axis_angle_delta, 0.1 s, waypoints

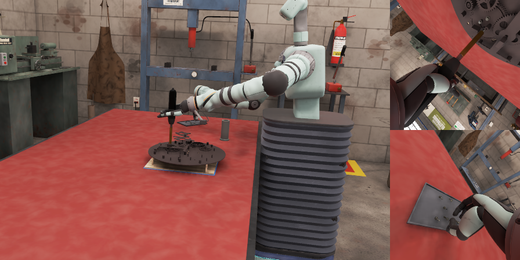R 553 -206 21, -1 -1 -100, 34 -94 1, 1, tips 15 29 91, 15 50 92, 5 37 62. L 585 432 182, 76 63 -16, -59 77 26, 0, tips 14 -58 96, 17 -62 105, 4 -32 101. Base. Camera 215 1853 501, 16 -96 -25, -98 -17 5

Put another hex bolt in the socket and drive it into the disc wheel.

right position: 0.0 0.0 0.1; gripper: 0.0; thumb: 0.0 0.0 0.0; middle: 0.0 0.0 0.0
left position: 0.1 -0.1 -0.1; rotation: -0.49 0.67 -0.56 0.7; thumb: 0.3 -2.3 -1.9; index: 0.0 0.8 -0.1; middle: 0.1 0.6 -0.3
base: 0.0 0.0 0.0
